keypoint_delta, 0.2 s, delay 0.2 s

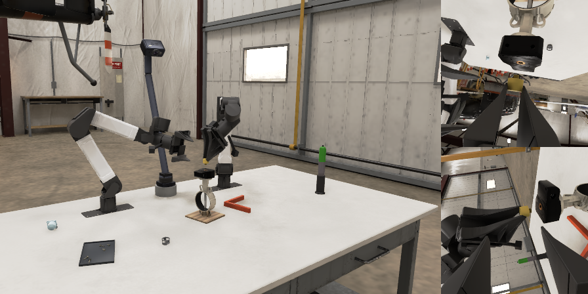R -119 257 1394, 90 15 -41, -17 99 0, 75. L -45 279 1361, -66 62 -43, 55 0 -84, 21. Camera 511, 0 17 99, 100 -2 0

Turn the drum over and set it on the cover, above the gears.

R500500500500500500500500500 L500505497496499507508501491
